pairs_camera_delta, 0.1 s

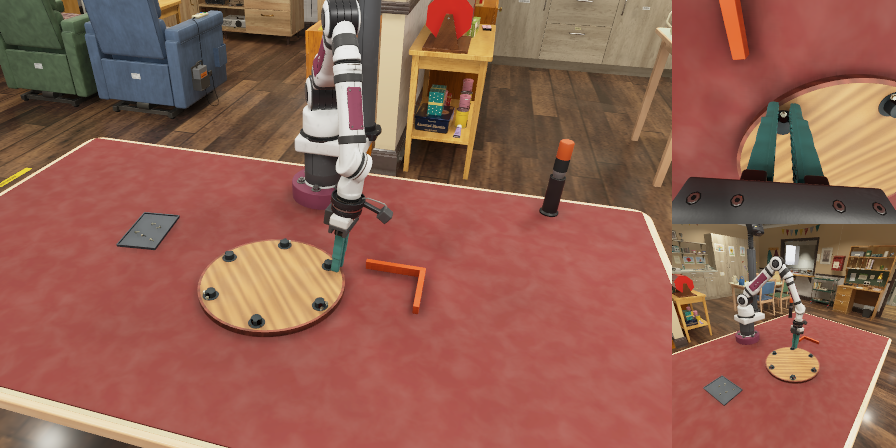R 4 86 1155, -13 83 54, -38 47 -80, 12. Camera 724, 1 -84 -54

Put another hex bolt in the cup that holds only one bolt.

position x=+2 y=-10 z=-7 rotation rx=+0.0 ry=+0.0 rz=-0.1
